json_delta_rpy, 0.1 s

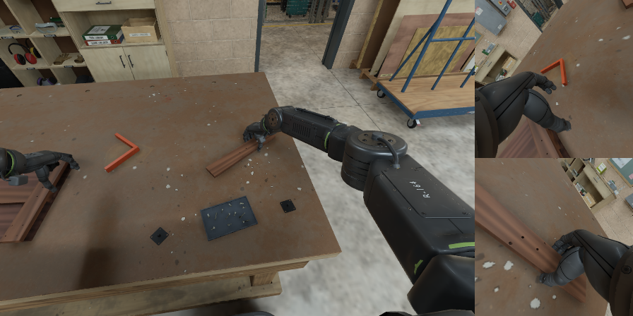R 691 -137 13, 0 0 -100, 82 57 0, 49, tips 13 9 104, 18 73 106, 4 70 105, -10 70 102, -23 70 92. L 539 430 104, 0 0 -100, -94 34 0, 66, tips 13 0 105, 20 -79 106, 5 -79 106, -8 -34 55, -18 -33 50. Base. Camera 131 -8 592, 65 -8 -76, -12 -99 0

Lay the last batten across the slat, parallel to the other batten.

{"right": {"grip": 0.60, "index": {"index_x": 0.0, "index_y": -1.0, "index_z": 0.0}, "middle": {"middle_x": -1.0, "middle_y": 2.7, "middle_z": 0.1}, "ring": {"ring_x": 0.0, "ring_y": 1.9, "ring_z": 0.0}, "little": {"little_x": 0.0, "little_y": -2.6, "little_z": 0.1}}}
